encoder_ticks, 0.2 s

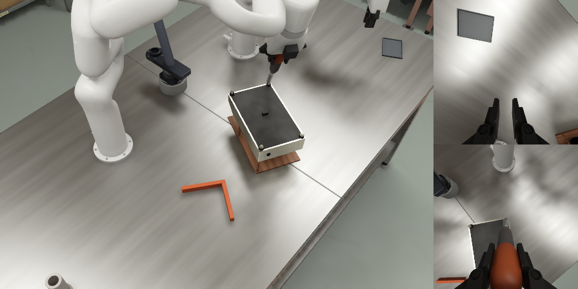R joints 31 10 17 97 18 75 80, 367 97 284, -28 22 -93, 62 78 0, 34. L joints -115 60 106 122 -56 86 49, 430 559 200, 0 0 -100, 61 -79 0, 20. Camera 857 -725 1065, -41 46 -79, 74 67 0
2395,2165,2237,3157,2257,2900,2959,34,744,2725,3251,3440,1406,3023,2601,20

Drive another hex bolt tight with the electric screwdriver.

2405,2161,2240,3160,2241,2894,2977,0,744,2725,3252,3440,1406,3023,2601,20
